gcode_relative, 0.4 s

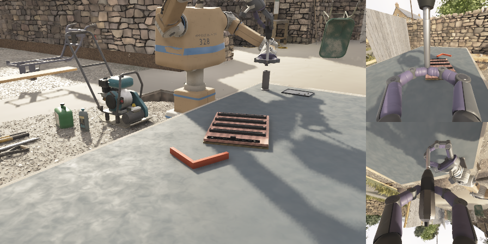R 476 -125 1119, 33 53 -78, -87 49 -3, 22, tips 0 -19 146, 0 20 145. L 485 -124 967, 41 -91 -1, -91 -41 0, 0, tips 0 7 129, 0 -6 130. Base. Camera 1080 -1542 1196, -57 75 -33, 80 60 0

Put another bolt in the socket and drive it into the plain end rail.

T1 G91 G1 X0.0 Y0.0 Z0.0 A0.0 B0.0 C0.0 S7.1
T2 G91 G1 X0.0 Y0.0 Z0.0 A0.0 B0.0 C0.0 S3.0
T2 M100 (thumb) 0.0 6.9 1.5
T2 M100 (index) 0.0 -9.7 3.4
